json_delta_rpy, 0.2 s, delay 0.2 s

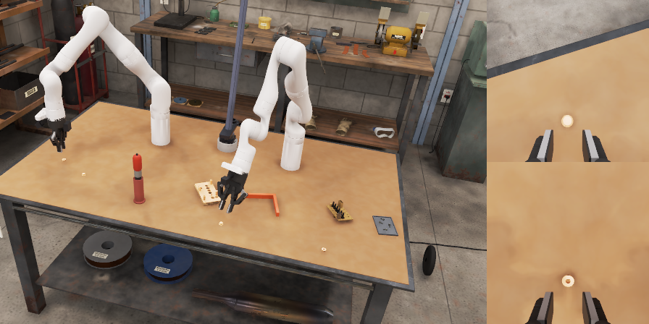R 387 -667 80, 0 1 -100, -98 -17 0, 28. L 558 147 73, 47 -17 -86, -34 -94 0, 28. Camera 1915 461 1125, -84 -16 -52, -23 97 8

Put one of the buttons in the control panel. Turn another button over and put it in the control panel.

{"right": {"position": {"x": 0.1, "y": 0.0, "z": -5.5}}, "left": {"position": {"x": 2.9, "y": -0.7, "z": -5.0}}}
